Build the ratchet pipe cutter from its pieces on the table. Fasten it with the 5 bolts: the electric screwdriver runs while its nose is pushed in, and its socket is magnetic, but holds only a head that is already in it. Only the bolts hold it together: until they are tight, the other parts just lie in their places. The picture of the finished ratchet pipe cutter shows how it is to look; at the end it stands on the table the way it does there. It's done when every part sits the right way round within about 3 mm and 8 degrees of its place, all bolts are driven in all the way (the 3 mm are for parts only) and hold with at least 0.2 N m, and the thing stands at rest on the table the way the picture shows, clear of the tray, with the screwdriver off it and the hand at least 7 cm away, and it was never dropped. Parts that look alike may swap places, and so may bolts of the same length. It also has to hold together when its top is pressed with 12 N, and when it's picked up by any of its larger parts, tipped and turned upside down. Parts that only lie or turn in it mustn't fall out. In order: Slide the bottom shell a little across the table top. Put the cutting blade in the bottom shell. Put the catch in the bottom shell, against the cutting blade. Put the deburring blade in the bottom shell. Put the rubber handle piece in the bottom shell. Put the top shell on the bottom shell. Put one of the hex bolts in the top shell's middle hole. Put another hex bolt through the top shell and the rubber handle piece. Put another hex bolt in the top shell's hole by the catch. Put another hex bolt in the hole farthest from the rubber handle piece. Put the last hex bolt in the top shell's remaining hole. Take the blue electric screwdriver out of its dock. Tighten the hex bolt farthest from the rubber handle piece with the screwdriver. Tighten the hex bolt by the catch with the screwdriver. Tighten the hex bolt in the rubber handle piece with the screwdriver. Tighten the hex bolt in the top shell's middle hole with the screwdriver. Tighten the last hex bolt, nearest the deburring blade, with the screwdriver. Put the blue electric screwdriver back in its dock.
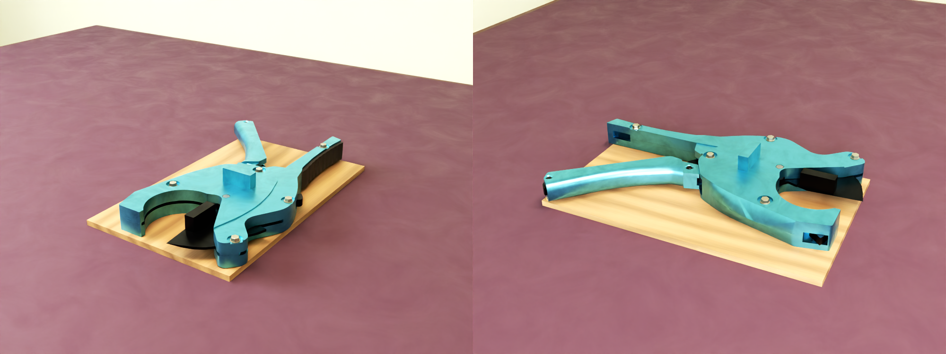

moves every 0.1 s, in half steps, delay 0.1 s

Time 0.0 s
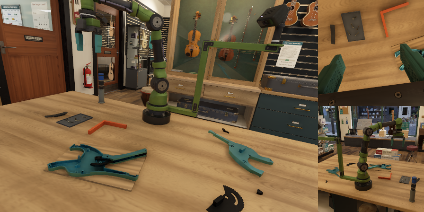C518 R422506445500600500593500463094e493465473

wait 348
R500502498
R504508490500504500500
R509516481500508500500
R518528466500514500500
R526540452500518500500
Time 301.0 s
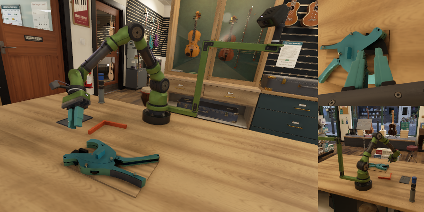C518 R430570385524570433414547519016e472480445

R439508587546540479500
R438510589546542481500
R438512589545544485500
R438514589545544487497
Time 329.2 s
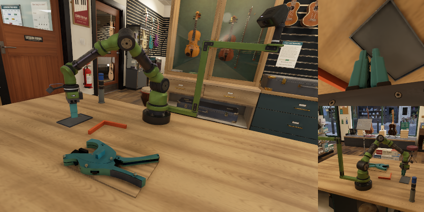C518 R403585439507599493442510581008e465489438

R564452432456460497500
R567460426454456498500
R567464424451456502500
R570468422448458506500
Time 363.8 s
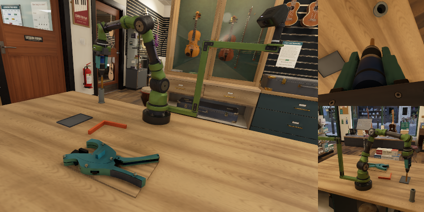C518 R413531511492599508563499578037e481469464

R523498437498484498500
R520498441498484498500
R520500439498484500500e538496490
R520500439500482500500e523506445
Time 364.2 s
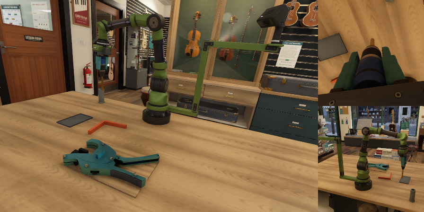C518 R419531496492600505552500586037e496465467

R523496433500480500500e518516416
R525496421500478498500e521524410
R527500409500476498500
R527502401498474498500
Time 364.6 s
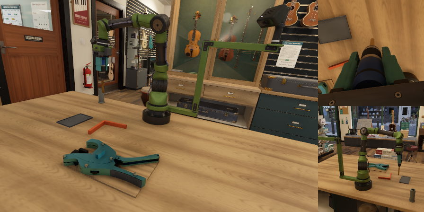C518 R423531482492600505539499592037e500468453

R525502399498474500500
R523502398498474500500e541514472
R521502398498472500500
R517502397500472498500
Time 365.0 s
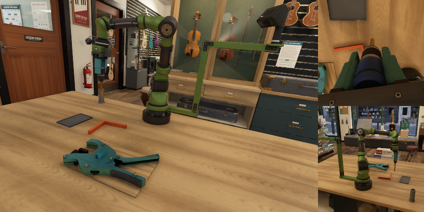C518 R428531461491600502521500598037e509472443

R515502397500472500500e524508488
R513502397498474500500
R511504396498474500500
R509504398500474500500
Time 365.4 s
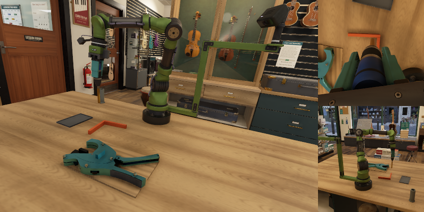C518 R431532438492600500501500600037e514474440

R508504402500474502500e500508488
R506504404498474502500
R502506403498474500500
R500508403498476500500
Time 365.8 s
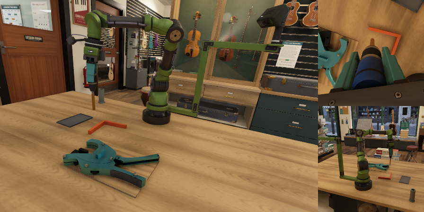C518 R433534417491600498481500598037e515476436

R500508405498476502500
R498508404500476502500
R496508404500476502500
R496510404498474502500
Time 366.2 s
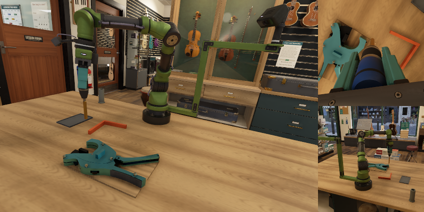C518 R433536396491600497464500593037e511481430

R496510404498474502500
R496512404498476502500
R493516410499476504500
R493522420499480504500
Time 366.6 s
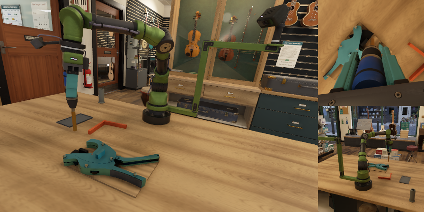C518 R432539376491599494447500585037e504488422

R494528436498484502500
R497530459498490502500
R497528479500494502500
R497520491
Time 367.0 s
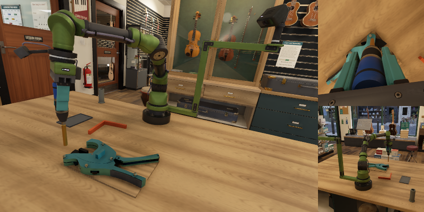C518 R432545364490599493439500579037e498495416

R498510498
hold
R500500500
hold
hold
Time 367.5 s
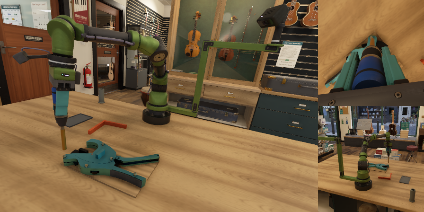C518 R431548363490599493438499579037e499497415

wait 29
R500500500
R500504498
R501510496
R499514496498500500500
R499516496
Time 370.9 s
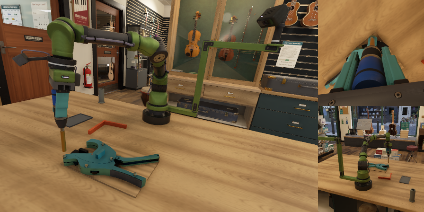C518 R431550362490599493438500579037e499497414

R499514496
R500510498
R500506500
hold
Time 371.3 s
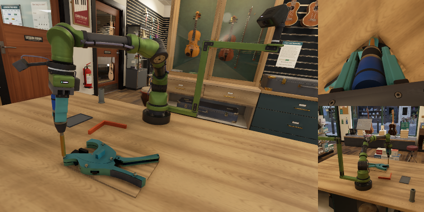C518 R431553362490599492438500579037e499498414

R500502498
hold
hold
hold
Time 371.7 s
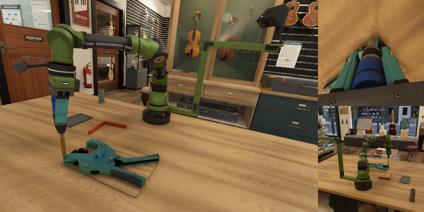C518 R431553362490599493438500579037e499499413

hold
hold
hold
hold
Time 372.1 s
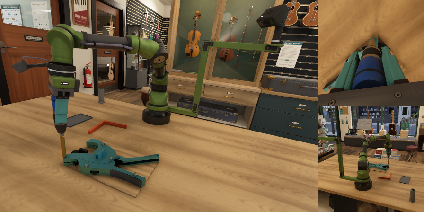C518 R431553362490599493438500579037e499499413

hold
R500502500
R500504502
R500506502
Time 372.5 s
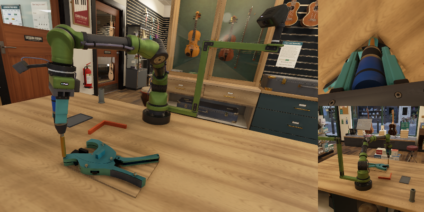C518 R431553362490599493438500579037e499499413

hold
R500506500
R500506500
R500508500
hold
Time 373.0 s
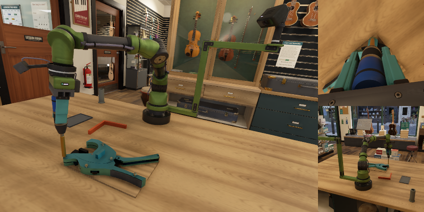C518 R431554362490599493438500579037e499499414

R502508500
hold
R500508500
hold
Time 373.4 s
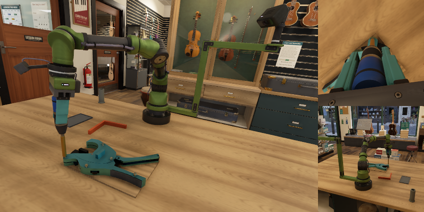C518 R431554363490599493438500579037e499499414

hold
R500508498
hold
R500508498
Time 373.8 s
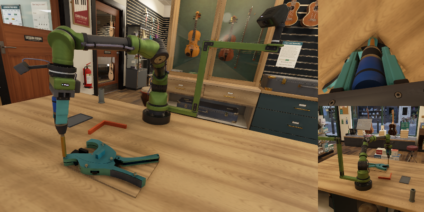C518 R431554363490599493438500579037e499499413

R500508500
hold
R500508498
R500508498
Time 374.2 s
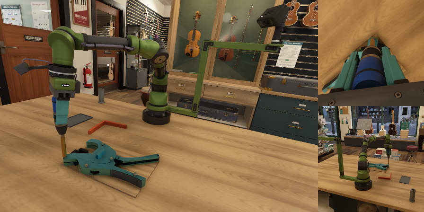C518 R431554363490599493438500579037e499499413

hold
hold
R500508500
hold
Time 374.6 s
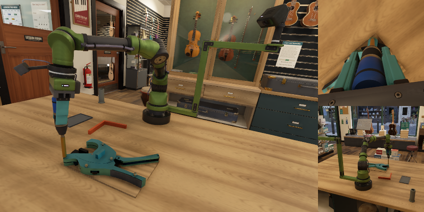C518 R431555363490599493438500579037e499499413

R500508498
hold
hold
hold
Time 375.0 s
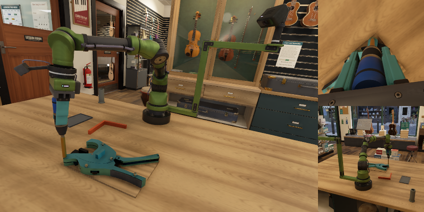C518 R431555363490599493438500579037e499499413

R500508500
hold
hold
R500508498
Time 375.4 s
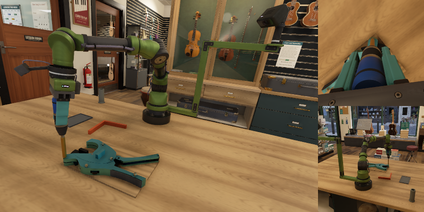C518 R431555363490599493438500579037e500499413

hold
hold
hold
hold
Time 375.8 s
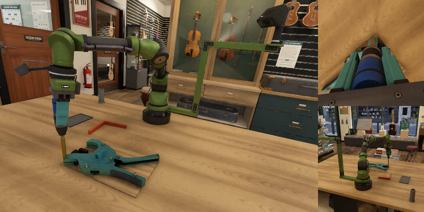C518 R431555363490599493438500579037e499499413

R500508500
hold
hold
R500508498
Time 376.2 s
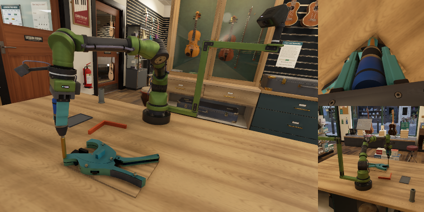C518 R431555363490599493438500579037e500499413

hold
hold
hold
hold
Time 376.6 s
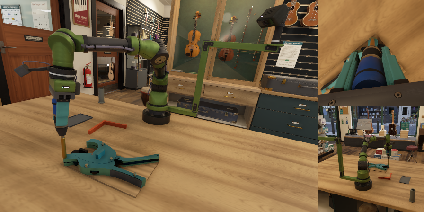C518 R431556363490599493438500578037e499499413

hold
hold
R500508500
hold
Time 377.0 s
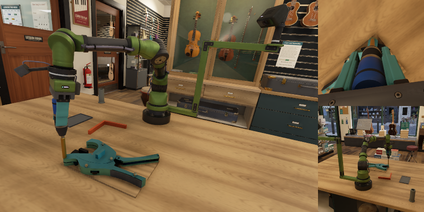C518 R431556363490599493438500579037e500499413

hold
R500508498
hold
hold
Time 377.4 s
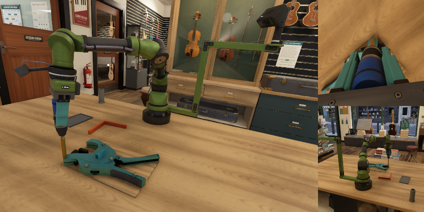C518 R431556363490599493438500579037e499499413

R500510500
hold
hold
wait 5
Re480470523
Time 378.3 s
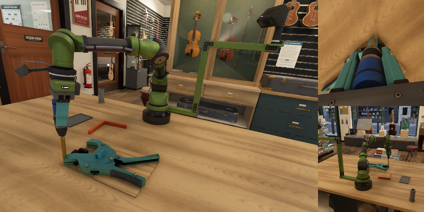C518 R431556363490599492438500579037e500499413

hold
hold
hold
hold
hold
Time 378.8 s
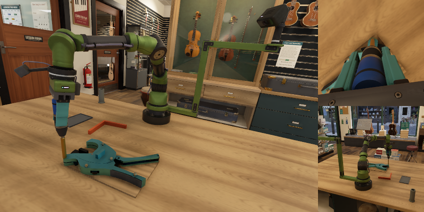C518 R431556363490599492438500579037e497495416

hold
hold
hold
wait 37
R500506498
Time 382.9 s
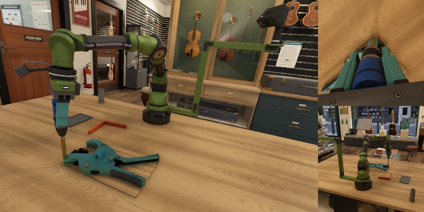C518 R431556363490599492438500579037e497495416

R502504500
R500500500
R500494500
R500486498
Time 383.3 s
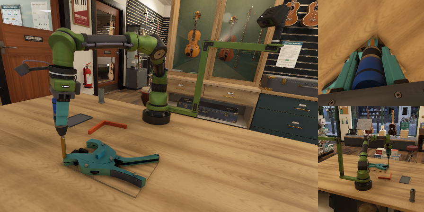C518 R431555363490599492438500579037e497495416

R502474498
R511464496498492498500
R523468494498484498500
R545474483500470500500
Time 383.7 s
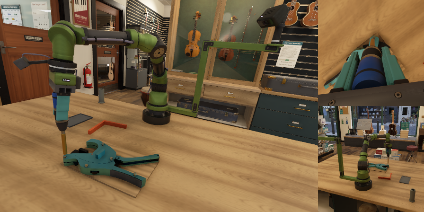C518 R433550362491599492435501576037e497494417

R565482474502456500500
R574490470502450500500
R569494473500452500500
R556498479498462498500
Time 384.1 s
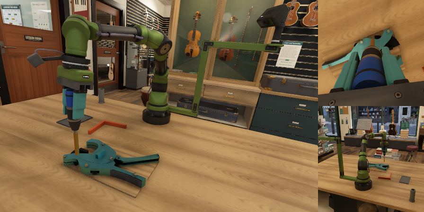C518 R448547356494599490413500549037e503489420

R539498486500474498500
R521498493500486500500
R511498496500494500500
hold
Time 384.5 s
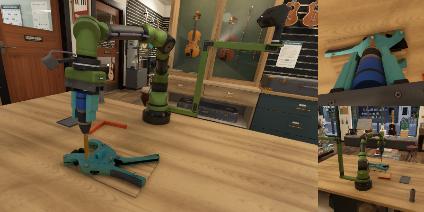C518 R453547354496599489407500537037e504488421

hold
hold
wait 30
R500502500
R498508500
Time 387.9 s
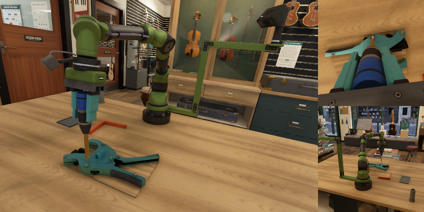C518 R453547354496599489407501537037e504488421

R498514498498500500500
R498516498498500502500
R498516498
R498514500
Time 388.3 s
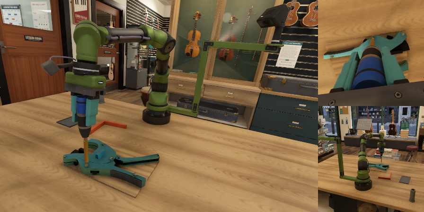C518 R453550353496599488407501537037e505489421

R498510500
R500506500
R500504500
R500502500
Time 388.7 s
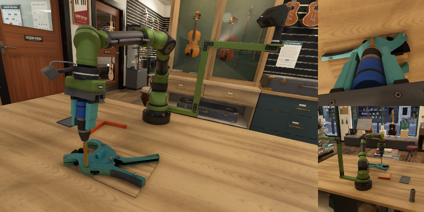C518 R453553353496599488407500537037e505489420

hold
hold
hold
hold
hold
